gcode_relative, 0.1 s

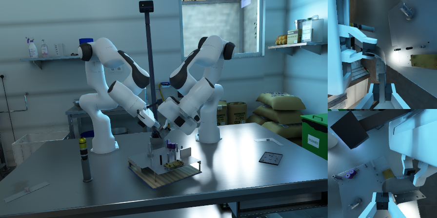R 511 -19 266, 1 70 -71, 100 -1 0, 1. L 569 24 262, -1 -72 -70, -18 69 -71, 9. Camera 1630 -83 572, -98 9 -20, 10 99 -6

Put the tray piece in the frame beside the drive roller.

T1 G91 G1 X0.0 Y0.0 Z0.0 A0.0 B0.0 C0.0 S18.6
T2 G91 G1 X0.0 Y0.0 Z0.0 A0.0 B0.0 C0.0 S0.2
